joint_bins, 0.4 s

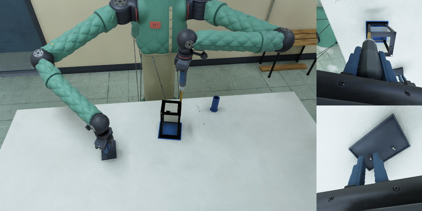R joints 74 54 -89 97 79 -79 153, 792 -350 48, 0 0 -100, -95 32 0, 17. L joints 93 37 -79 120 -83 99 -30, 623 53 353, 1 -1 -100, 91 -40 1, 32. Torso joints 663. Base. Camera 1534 -140 1114, -69 5 -72, 8 100 -1

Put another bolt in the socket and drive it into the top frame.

128 128 128 128 128 128 128 38 128 128 128 128 128 128 128 41 128 128 128 128
